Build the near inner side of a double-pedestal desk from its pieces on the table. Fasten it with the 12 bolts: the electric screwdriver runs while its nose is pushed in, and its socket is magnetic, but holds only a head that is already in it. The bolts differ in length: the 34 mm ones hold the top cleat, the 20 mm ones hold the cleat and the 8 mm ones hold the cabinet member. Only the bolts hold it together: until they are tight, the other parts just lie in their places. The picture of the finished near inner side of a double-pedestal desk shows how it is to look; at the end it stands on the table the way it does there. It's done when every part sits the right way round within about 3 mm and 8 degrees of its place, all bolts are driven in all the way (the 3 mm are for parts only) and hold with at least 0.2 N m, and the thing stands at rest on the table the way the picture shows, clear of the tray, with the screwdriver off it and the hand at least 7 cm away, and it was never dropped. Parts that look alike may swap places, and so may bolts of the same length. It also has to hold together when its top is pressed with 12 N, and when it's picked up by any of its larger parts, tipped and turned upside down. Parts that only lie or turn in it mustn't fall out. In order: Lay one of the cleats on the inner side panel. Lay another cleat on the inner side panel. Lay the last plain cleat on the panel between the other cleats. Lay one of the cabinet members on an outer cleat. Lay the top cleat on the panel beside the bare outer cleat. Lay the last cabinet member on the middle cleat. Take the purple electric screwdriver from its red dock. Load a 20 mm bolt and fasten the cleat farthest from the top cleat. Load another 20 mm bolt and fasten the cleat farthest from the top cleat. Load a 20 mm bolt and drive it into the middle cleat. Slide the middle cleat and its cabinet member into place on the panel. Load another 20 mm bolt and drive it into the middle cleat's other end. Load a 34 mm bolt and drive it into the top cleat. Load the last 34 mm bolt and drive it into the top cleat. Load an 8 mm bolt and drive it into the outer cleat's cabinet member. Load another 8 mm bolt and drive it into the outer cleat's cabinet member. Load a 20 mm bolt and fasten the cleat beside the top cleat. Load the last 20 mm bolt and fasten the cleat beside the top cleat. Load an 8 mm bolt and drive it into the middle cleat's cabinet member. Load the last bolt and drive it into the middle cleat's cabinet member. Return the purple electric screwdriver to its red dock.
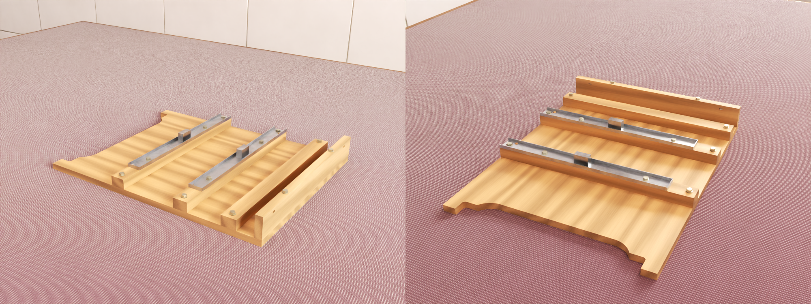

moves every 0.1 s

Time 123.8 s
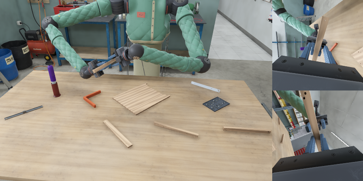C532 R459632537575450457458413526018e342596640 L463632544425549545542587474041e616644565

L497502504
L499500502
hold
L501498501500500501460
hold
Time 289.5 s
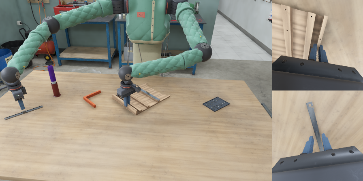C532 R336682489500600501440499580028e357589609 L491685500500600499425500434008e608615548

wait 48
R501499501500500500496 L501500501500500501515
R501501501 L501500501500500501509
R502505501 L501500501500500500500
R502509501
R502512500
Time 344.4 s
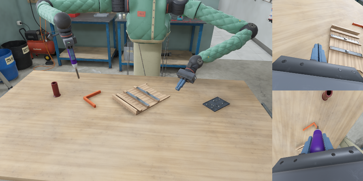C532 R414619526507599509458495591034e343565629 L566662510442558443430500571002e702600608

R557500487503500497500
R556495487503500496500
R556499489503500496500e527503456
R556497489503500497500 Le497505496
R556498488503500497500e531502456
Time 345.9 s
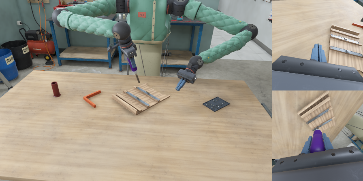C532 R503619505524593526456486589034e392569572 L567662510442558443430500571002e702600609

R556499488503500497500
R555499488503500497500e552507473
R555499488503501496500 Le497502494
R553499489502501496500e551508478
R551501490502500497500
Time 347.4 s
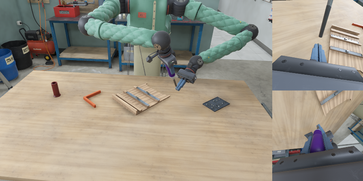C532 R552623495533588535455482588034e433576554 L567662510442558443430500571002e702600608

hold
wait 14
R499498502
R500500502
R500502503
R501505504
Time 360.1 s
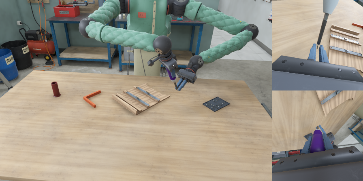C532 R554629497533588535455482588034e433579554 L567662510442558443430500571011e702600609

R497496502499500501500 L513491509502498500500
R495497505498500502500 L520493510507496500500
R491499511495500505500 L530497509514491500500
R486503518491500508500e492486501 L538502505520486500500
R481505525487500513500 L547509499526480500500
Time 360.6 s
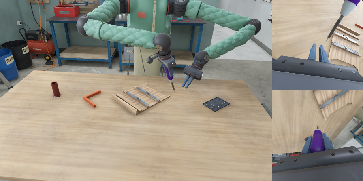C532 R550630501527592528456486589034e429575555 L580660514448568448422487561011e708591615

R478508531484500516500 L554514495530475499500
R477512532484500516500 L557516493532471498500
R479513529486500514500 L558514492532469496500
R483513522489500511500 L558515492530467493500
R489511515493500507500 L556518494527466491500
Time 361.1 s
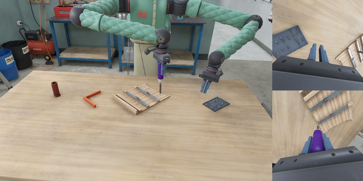C532 R540637515502600502458499591034e421563557 L610669510474592472404473502011e709587615

R494509509497500504500 L552521495524466490500
R497507505 L546524496521468489500
R499504502 L535526497516474490500
R499501501 L524526499511481491500
L514521500506488494500
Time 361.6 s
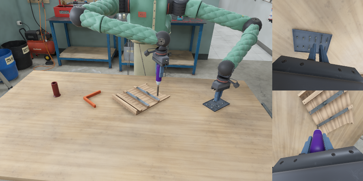C532 R539642517498600499458500591034e421563557 L631682508497600497414496449011e704590608

L505513500503495497500
R500497502499500500500 L501508501
L499505501500500499500
hold
hold
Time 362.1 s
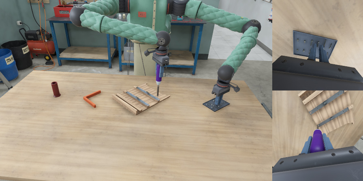C532 R539642517498600499458500591034e421563557 L633687508500600500416500445011e703592607

hold
hold
hold
hold
hold
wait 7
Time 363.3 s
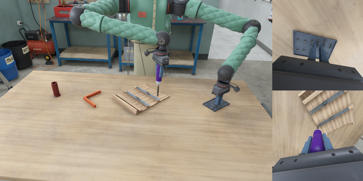C532 R539642517498600499458500591034e421563557 L633687508500600500416500445011e703592607

hold
hold
hold
hold
hold
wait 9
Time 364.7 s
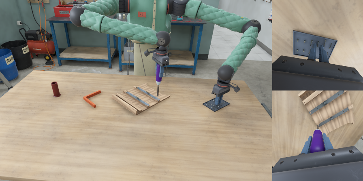C532 R539642517498600499458500591034e421563557 L633687508500600500416500445011e703592607

hold
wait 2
R499498502
R500500502
R501501502
R501503503
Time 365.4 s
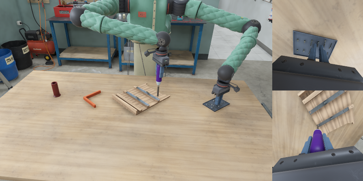C532 R539643517498600499458500591034e422564557 L633687508500600500416500445011e703592607

R501503503
hold
R499499502
hold
hold
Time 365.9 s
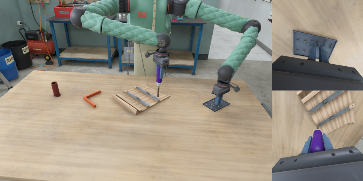C532 R540645518498600499458500591034e422565557 L633687508500600500416500445011e703592607

hold
hold
hold
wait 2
R499499501
R500501501
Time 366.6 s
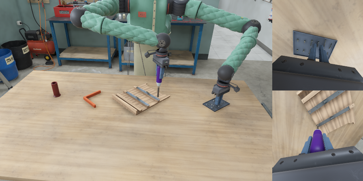C532 R540645518498600499458500591034e422565557 L633687508500600500416500445011e703592607

R500502501
hold
hold
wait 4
R499498501
R499500501
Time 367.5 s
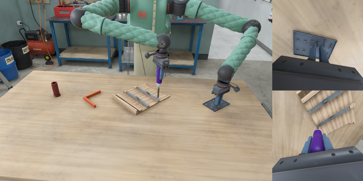C532 R540646517498600499458500591034e422566557 L633687508500600500416500445011e703592607

R499502501
R499503502
R499504502
R499504501
R499504501
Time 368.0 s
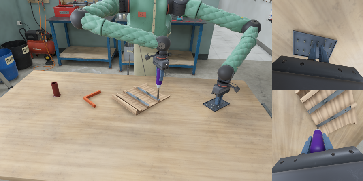C532 R540649518498600499458500591034e422567557 L633687508500600500416500445011e703592607

R499503501
R499504501
hold
hold
hold
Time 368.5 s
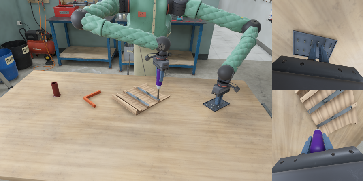C532 R540649517498600499458500591034e423568557 L633687508500600500416500445011e703592606

R499502502
hold
hold
Re503521500
R499503501
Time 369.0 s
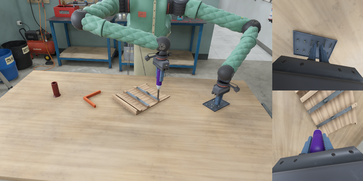C532 R540649518498600499458500591034e422570557 L633687508500600500416500445011e703592606

hold
hold
hold
R499502502
hold
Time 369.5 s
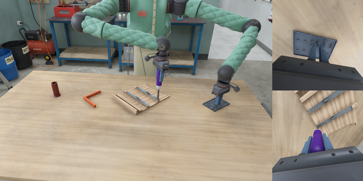C532 R540650517498600499458500591034e422572557 L633687508500600500416500445011e703592606

hold
R499502501
hold
R499503502
hold
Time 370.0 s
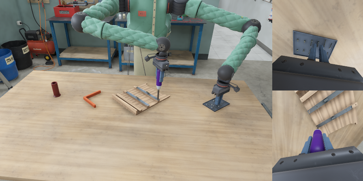C532 R540650517498600499458500591034e422572557 L633687508500600500416500445011e703592606

hold
R499502501
hold
hold
R499503502
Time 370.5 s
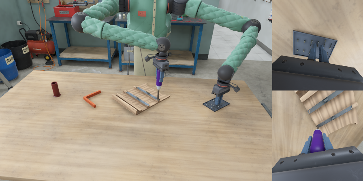C532 R540650517498600499458500591034e422572557 L633687508500600500416500445011e703592606

hold
hold
hold
hold
R499503501
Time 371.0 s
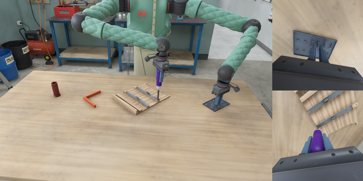C532 R540651518498600499458500591034e422572557 L633687508500600500416500445011e703592606

hold
hold
hold
hold
L500500501500499500500
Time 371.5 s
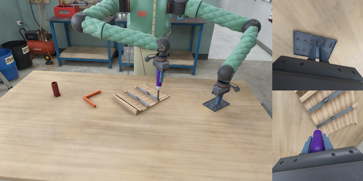C532 R540651517498600499458500591034e422573557 L633687508500600500416500445011e703592606

R499503502 L500502501
L499504501500498500500
L498505501
L499504501
L499502501
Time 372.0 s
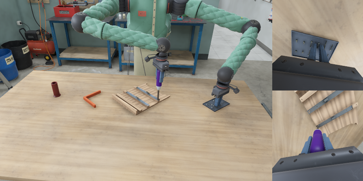C532 R540651517498600499458500591034e422573557 L633690508500600500418500443011e702593606

hold
hold
R499503502 L499498501500500500496
hold
hold
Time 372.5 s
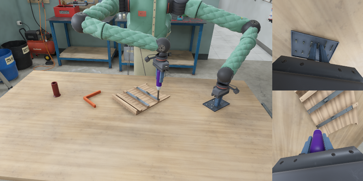C532 R540651518498600499458500591034e422573557 L633690508500600500418500443011e702593606

hold
hold
R499503501
hold
L500498500
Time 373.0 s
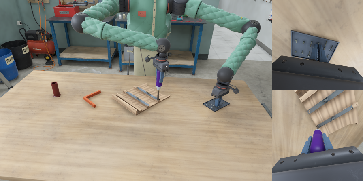C532 R540651517498600499458500591034e422573557 L633690508500600500418500443004e702593606

hold
R499503502 L500498500
L500498500
hold
L499499501
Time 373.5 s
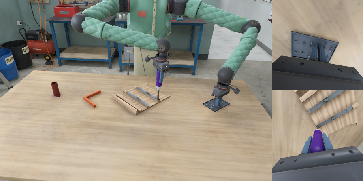C532 R540651517498600499458500591034e422573557 L633690507500600500418500443004e702593606

hold
L499499501500500500495
hold
hold
hold
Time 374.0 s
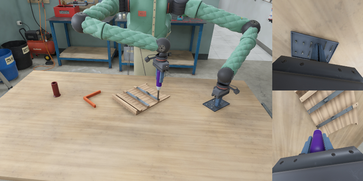C532 R540651517498600499458500591034e422573557 L633690507500600500418500443002e702593606

hold
hold
hold
hold
hold
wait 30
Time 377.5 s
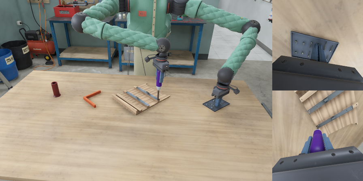C532 R540651517498600499458500591034e422573557 L633690507500600500418500443002e702593606

hold
hold
hold
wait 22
R499502502 L499495501
R499501501 L499492501499500500500
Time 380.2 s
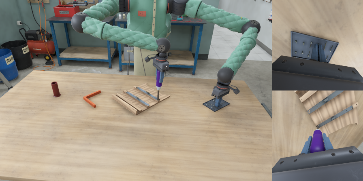C532 R540651517498600499458500591034e422573557 L633690507500600500418500443002e702593606

R500500500501500500500 L495485501498504501500
R500499499502500501500 L490478501496508503500
R502498496503500502500 L481470500492514506500
R503498493506501502500 L473466501488520508500
R505499489508501504500 L463468502484526509500
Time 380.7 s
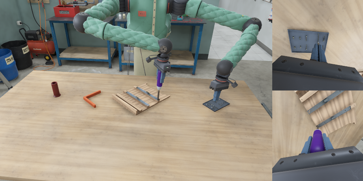C532 R541650515495600505459493591034e426573556 L626678507492599490409488461002e705589610

R506500487510500505500 L454472502481529509500
R507501485511500505500 L448479503478530509500e501501502
R507501485511500505500 L443486503476530508500
R507502485511500505500 L441490503474529506500
R506502486511500505500 L439492503473529504500
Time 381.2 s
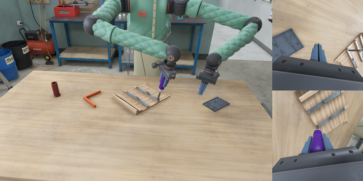C532 R544652507485595528461469587034e443576552 L599669508466587464406472521002e707590613

R506500487509499504500 L440491503471527502500
R506496488508499503500 L440489504470525501500
R505489489505500502500 L449488505473521501500
R505481490503501500500 L457489505477517500500
R504470489501502494500 L470491504483512500500
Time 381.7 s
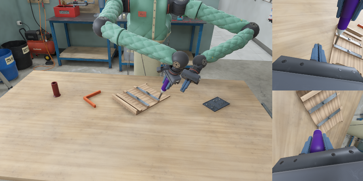C532 R548649501481590539463456582034e455576550 L572664509446564446425492566002e703598609

R504462489500503488500 L479493503488508500500
R502455490498504480500 L489495502494504500500
R501452491497505474500
R500455493498506473500
R501464496498505476500e473511506
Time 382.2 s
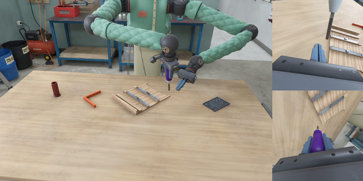C532 R550627495516592537456473586034e439575552 L567662510441558443430500572002e702601609

R502477499499504483500 Le497500496
R502486500499503489500
R502495502
R501501503500500498500
R500500502
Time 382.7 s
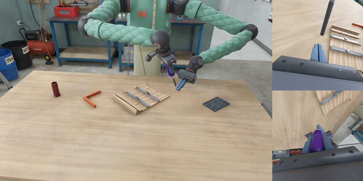C532 R551622495533588534456482588034e432577554 L567662510441558443430499572002e702600609

hold
hold
hold
hold
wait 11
R499498502
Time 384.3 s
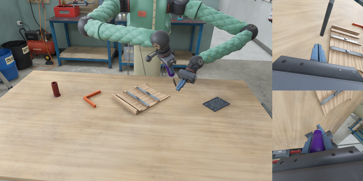C532 R551623495534588534456483588034e432577554 L567662510442558443430499572002e702600609

R500500503
R502502503
R503505504
R504507505
R503507505
